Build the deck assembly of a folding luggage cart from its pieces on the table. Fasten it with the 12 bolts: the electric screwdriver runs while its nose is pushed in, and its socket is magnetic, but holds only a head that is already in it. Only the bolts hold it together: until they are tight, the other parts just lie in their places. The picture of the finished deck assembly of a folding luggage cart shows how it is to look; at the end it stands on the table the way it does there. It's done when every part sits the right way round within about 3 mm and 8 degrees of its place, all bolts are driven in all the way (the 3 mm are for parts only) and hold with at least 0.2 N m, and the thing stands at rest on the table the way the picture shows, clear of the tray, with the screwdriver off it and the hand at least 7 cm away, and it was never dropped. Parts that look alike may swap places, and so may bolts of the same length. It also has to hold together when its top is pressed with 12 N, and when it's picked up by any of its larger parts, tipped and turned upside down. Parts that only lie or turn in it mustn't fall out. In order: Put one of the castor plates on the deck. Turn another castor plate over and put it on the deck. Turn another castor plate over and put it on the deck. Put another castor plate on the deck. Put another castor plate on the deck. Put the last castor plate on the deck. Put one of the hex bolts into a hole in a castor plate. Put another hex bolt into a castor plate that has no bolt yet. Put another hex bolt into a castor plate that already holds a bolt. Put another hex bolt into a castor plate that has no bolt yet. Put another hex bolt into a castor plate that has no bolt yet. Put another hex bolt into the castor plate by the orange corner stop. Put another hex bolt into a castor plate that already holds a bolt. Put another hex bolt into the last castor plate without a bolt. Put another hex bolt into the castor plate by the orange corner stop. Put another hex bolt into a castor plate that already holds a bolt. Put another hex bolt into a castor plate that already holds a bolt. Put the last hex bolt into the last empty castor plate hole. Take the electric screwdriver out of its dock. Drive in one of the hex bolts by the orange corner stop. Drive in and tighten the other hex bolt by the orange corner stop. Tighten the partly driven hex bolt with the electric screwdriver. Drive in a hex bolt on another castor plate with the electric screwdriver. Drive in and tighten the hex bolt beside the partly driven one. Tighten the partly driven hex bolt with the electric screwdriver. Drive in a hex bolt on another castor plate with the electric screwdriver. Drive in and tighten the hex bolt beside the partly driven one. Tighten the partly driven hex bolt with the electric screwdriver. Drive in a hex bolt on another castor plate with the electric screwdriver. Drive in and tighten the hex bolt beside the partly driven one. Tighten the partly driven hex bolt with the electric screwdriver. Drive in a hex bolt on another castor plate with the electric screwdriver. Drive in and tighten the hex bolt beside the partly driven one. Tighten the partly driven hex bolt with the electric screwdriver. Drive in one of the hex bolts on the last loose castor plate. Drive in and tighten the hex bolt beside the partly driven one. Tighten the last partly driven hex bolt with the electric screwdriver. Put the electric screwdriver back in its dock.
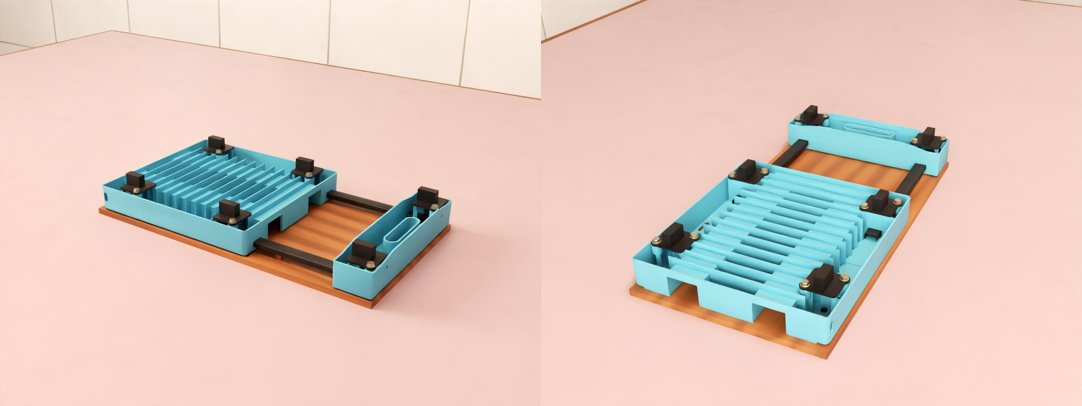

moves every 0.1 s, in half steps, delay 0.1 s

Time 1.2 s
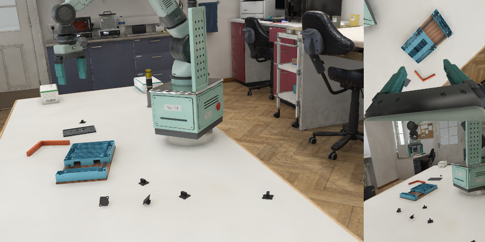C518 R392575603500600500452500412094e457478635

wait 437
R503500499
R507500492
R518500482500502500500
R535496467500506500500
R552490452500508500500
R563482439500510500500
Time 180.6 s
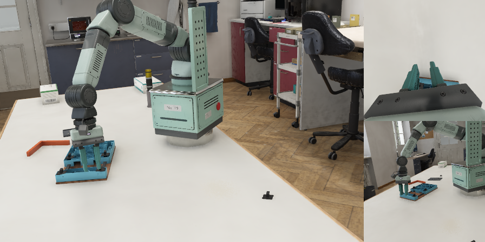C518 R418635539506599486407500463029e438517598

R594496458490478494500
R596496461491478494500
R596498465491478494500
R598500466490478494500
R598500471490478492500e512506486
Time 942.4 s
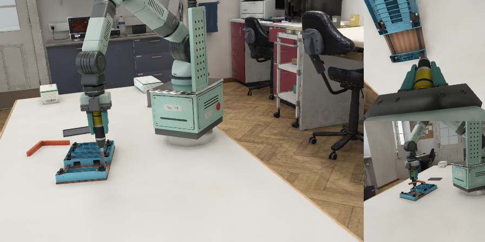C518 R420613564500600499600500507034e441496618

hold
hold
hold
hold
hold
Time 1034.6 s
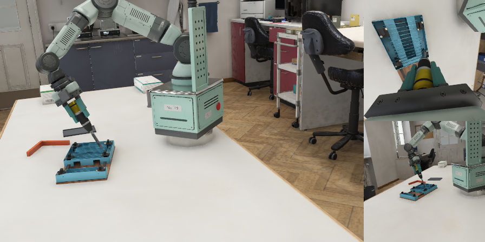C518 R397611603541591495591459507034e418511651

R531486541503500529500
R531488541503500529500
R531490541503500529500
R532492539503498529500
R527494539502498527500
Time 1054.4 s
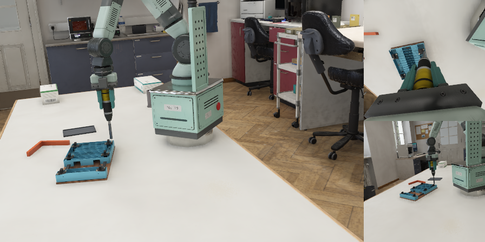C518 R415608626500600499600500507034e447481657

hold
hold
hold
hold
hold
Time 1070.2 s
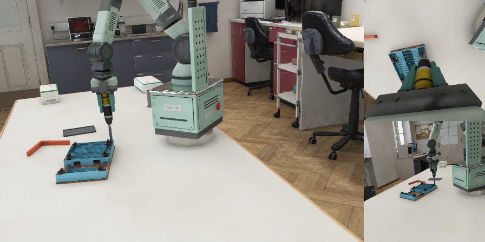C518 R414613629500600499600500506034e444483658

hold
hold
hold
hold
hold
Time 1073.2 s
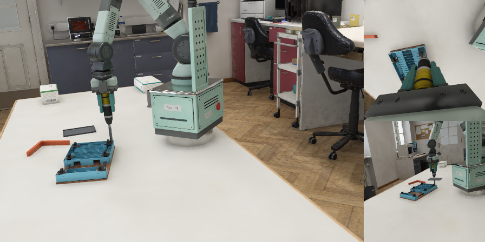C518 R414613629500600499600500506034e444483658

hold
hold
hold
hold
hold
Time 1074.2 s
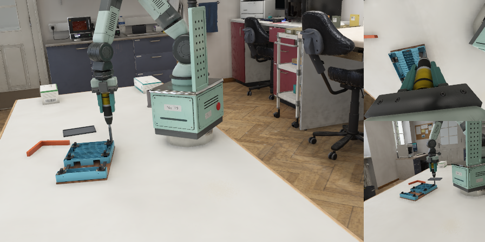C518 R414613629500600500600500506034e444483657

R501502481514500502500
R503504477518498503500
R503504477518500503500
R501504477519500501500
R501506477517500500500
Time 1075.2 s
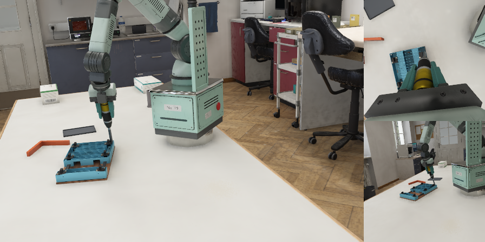C518 R415615618497594534600501507034e442489633

R502510479516500502500
R502506479516500502500
R501502481514500502500
R500492485510500502500
R499484493
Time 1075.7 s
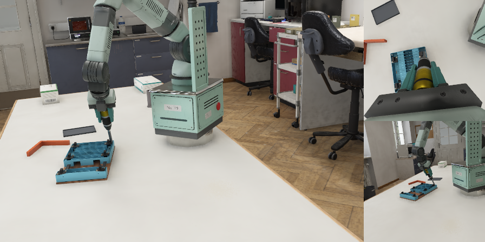C518 R416616612496587549600501507034e440495622

R496476499496500499500
R492472503490500498500
R490476509481500499500
R489480517475500498500
R491484522471500497500
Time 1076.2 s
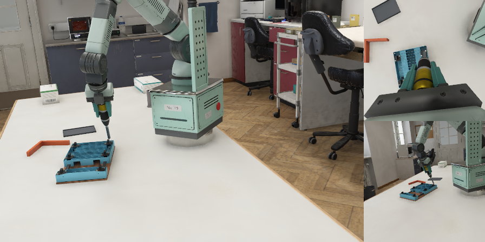C518 R414611613497591540600501507034e442491626

R489486521469500496500
R488488523469500496500
R488490523468500498500
R489494521470500499500
R489496517473500498500
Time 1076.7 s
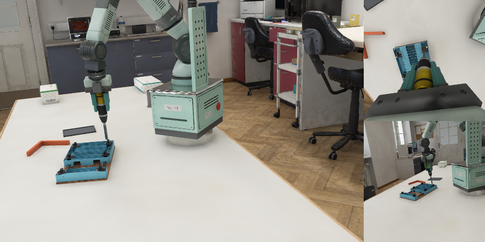C518 R411608619499599513600500507034e445484644

R491500511479500498500
R494502504487500499500
hold
R498498499498500499500
R500498500
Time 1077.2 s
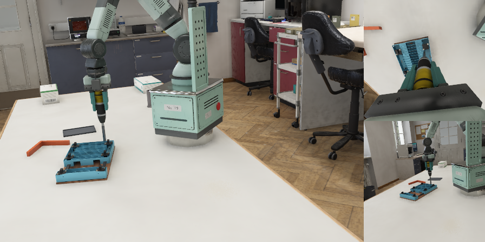C518 R410608621500600500600500507034e444483654

hold
hold
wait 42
R499502504
R496506509
R497508514
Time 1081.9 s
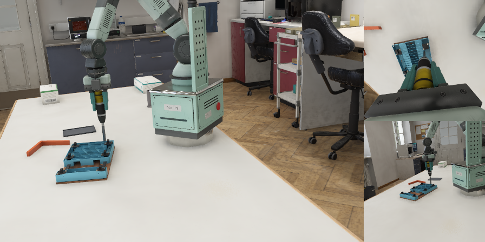C518 R410609621500600499600500507034e444483654

R497508512
R499506508
R499504502
R500504500
hold
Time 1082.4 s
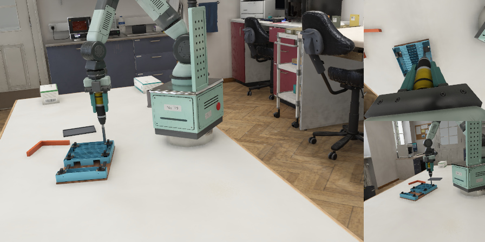C518 R409611624500600499600500507034e442484655

R500502500
R500502500
R500502500
R500502500
R500504500
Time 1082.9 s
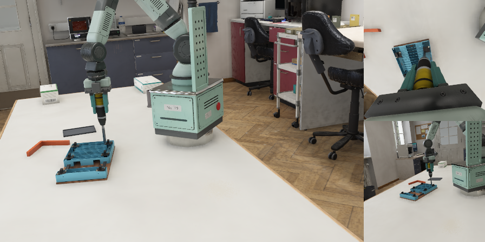C518 R409612624500600499600500507034e442485655

R500506500
R500508500
R500510500
hold
R500506500
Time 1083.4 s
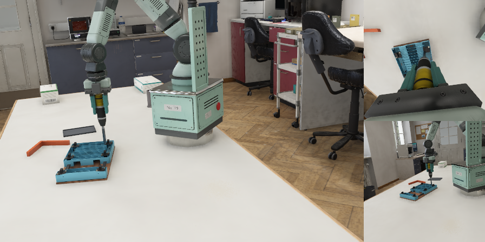C518 R409613624500600499600500507034e441485654

hold
hold
hold
hold
R500506500
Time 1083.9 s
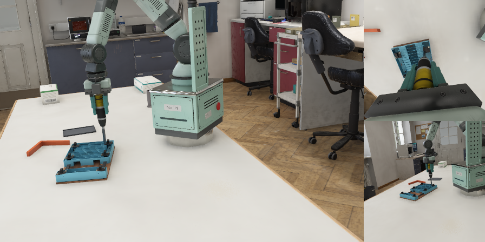C518 R409613624500600499600500507034e441485654

hold
hold
hold
hold
hold
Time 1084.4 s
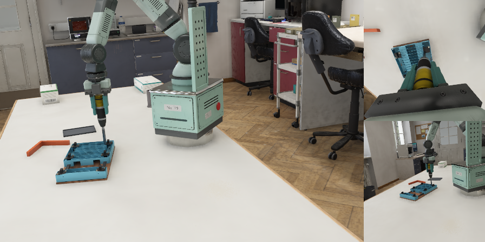C518 R409613624500600499600500507034e441486654

hold
R500506500
hold
hold
hold
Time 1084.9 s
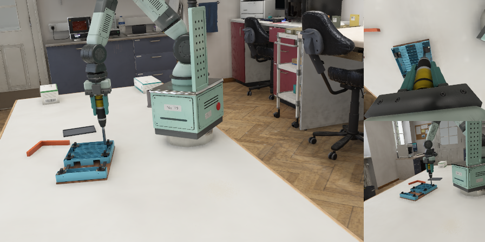C518 R409613624500600499600500508034e440486654

hold
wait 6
R500504500
R500500500
R500498500
R500498500
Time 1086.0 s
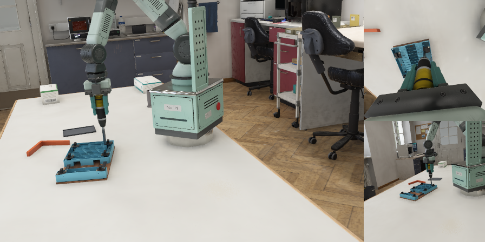C518 R409613624500600499600500507034e441486654

hold
R500500500
hold
hold
Re495502507
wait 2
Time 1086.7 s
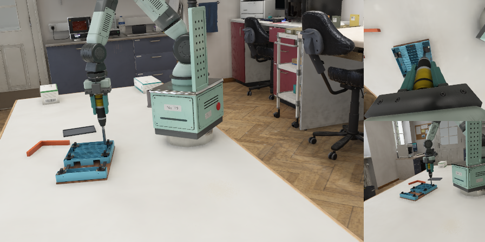C518 R409613624500600499600500507034e441485655

hold
hold
hold
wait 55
R497500501
R494500500499500497500
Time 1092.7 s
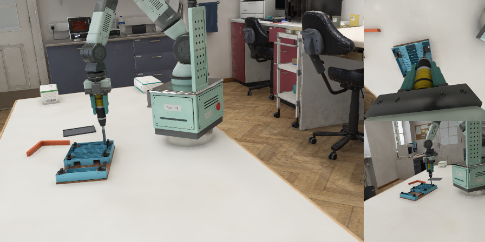C518 R409613624500600499600500507034e441486655

R488500502500500494500
R482502501498500488500
R477502504498500484500
R475502503499500482500
R476504501499500482500
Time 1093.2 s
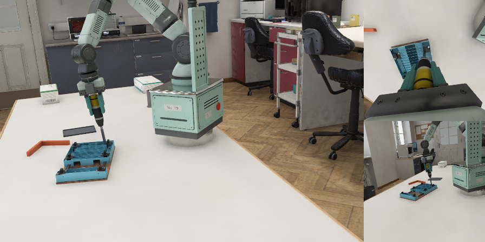C518 R405613624513599498599488507034e435490660

R476504501498500484500
R475506503498500484500
R475506503498500484500
R476508501498500484500
R478508502498500484500
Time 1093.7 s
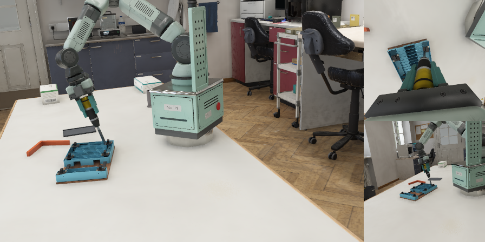C518 R399614625531595496595469507034e426500665

R478508502498500484500
R478508502498500484500
R478508502498500484500
R480504501500502485500
R487496501501502487500
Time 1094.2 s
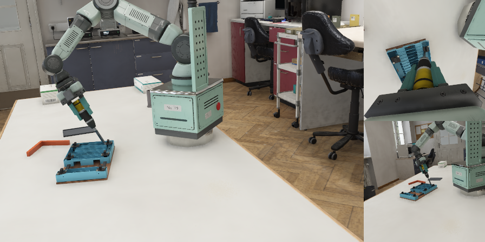C518 R393616625547588495588454508034e418512666

R495484502
R503476503499500502500
R512468507499500508500
R520468508500500515500
R529468508504500523500
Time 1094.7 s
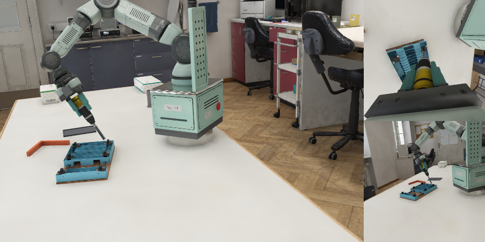C518 R394611626546589494589454507034e419511667

R535470505503500529500
R536472506503500529500
R538474507502500531500
R538478507503500529500
R536480508504500527500
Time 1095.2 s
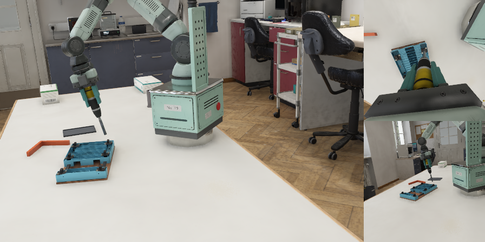C518 R403604628520598497598480506034e435491667

R533484509502500527500
R527490509501500524500
R515496506500498515500
R506498502
R502500501502500501500
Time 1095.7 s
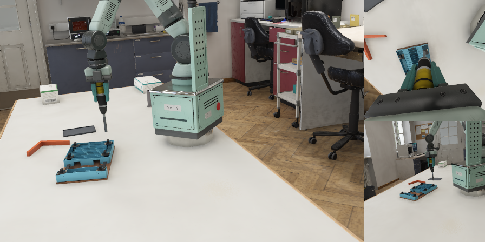C518 R410602630500600499600500507034e450480662

hold
hold
hold
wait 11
R497494503
R494490509500502500500
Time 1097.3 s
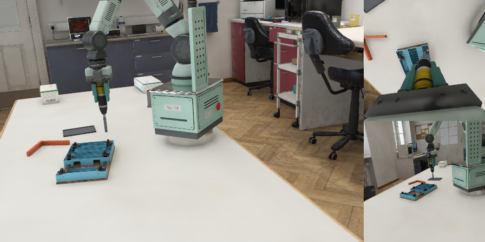C518 R410602630500600500600500507034e450479662

R485480522500504500500
R473466541500506500500
R462456558500510500500
R455454568500512500500
R456458577500512500500
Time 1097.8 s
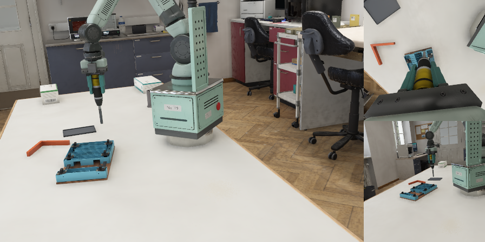C518 R404594640500600499600500501034e454478666

R457462586500514500500
R462470588500514500500
R467476592500512500500
R471480594502512501500
R474484597502512501500
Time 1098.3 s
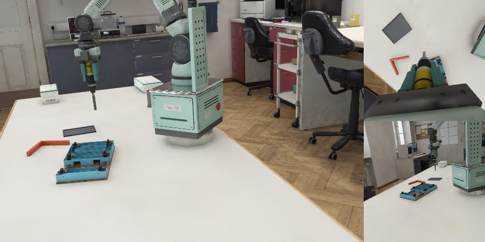C518 R394586663501600499599499489034e457478675

R480490598500512500500
R486494600500512500500
R491494602500514500500
R495496604500514500500
R500496601502512501500
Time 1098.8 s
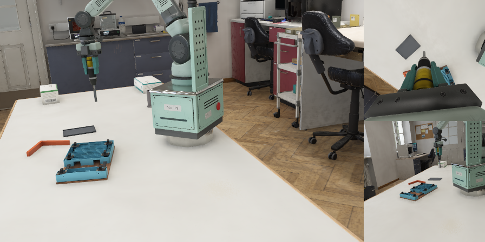C518 R390584690501600499597499477034e457480685

R507496600502512501500
R512496600500512500500
R516498599500512500500
R520500601502510501500
R524500596502510501500
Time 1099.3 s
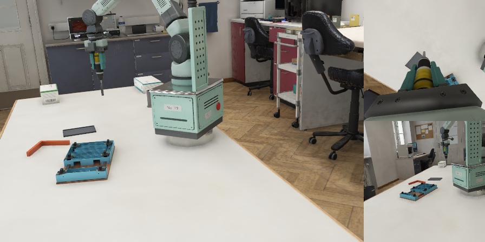C518 R393584716500600499594499467034e459484695

R529500600500512500500
R533500595500512500500
R537502595500510500500
R542504593500510500500
R547504592500512500500
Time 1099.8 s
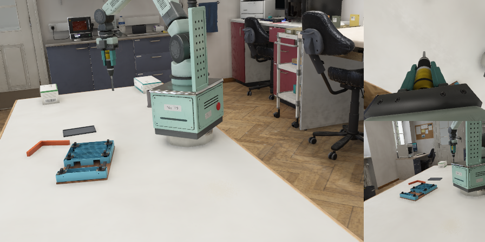C518 R401585742500600499591499458034e463488704

R548504589502510501500
R554506586502510501500
R557506583500510500500
R560506580500510500500
R563508579500510500500
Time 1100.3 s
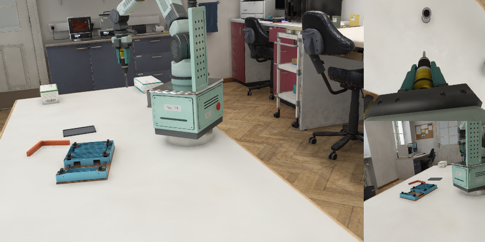C518 R416586765500600499586500449034e469492714

R564508576500510500500
R566506572500510500500
R569508569502510501500
R567514559500510500500
R554524548501508498500
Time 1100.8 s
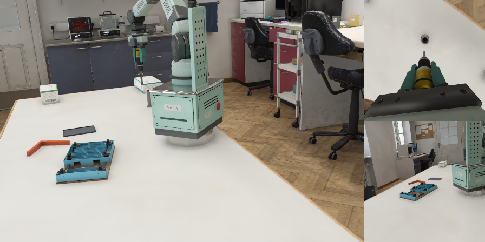C518 R433589784499600499581500441034e476498723

R538538533
R519550516
R509560506500502500500
R502566501
R500566500
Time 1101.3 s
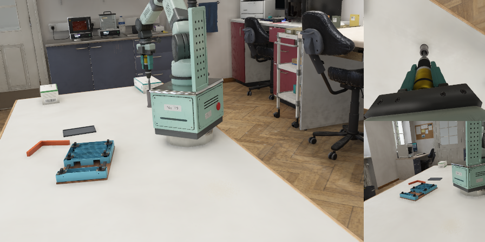C518 R441602790500600499579499439034e479505729

R500564500
R498554499
R498542499
R500528500
R500512500
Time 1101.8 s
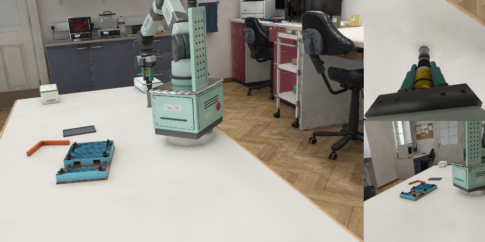C518 R441617790500600499579499439034e477512733

hold
R500500500
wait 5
R500500500
R500502500
R500506500
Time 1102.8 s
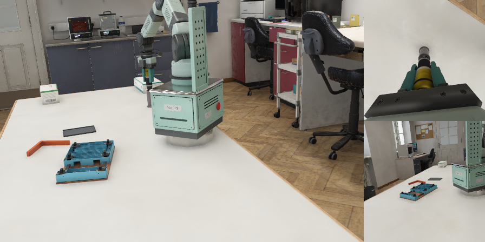C518 R441618790500600499579499439034e477513734

R500506500
R500504500
R500502500
R500504500
R500498500
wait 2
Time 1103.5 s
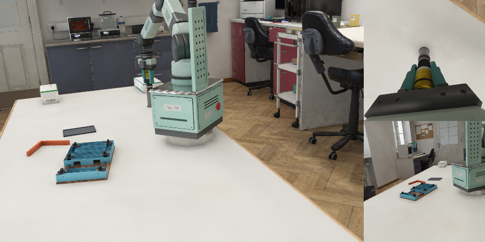C518 R441620790500600499579499439034e477514734

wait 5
R500500500500500500524
hold
hold
hold
R500498500
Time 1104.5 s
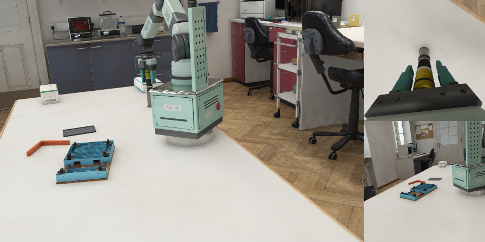C518 R441620790500600499579500439058e477514734

R500492500
R500482500
R501466498
R500450500
R500438500
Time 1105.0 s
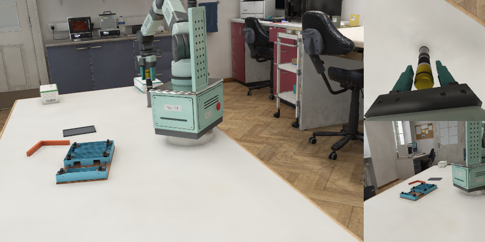C518 R441614790500600499579500439058e477512733

R502432501500500500522
R502430501
R500434500
R500440500
R500448500
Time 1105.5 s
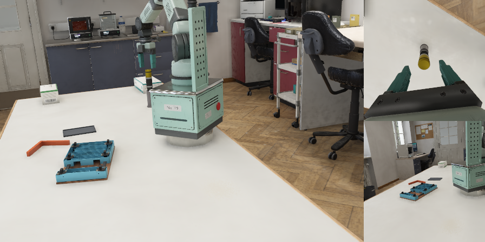C518 R441597790500600499579500439079e479504728

R500468500
R498482499
hold
hold
hold
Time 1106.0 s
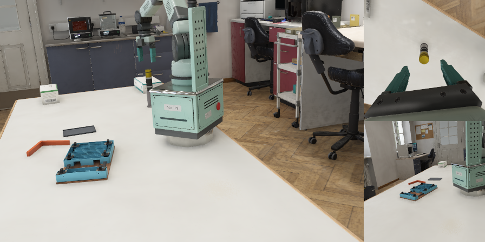C518 R441590790500600499579500439080e480501726

hold
hold
hold
hold
hold
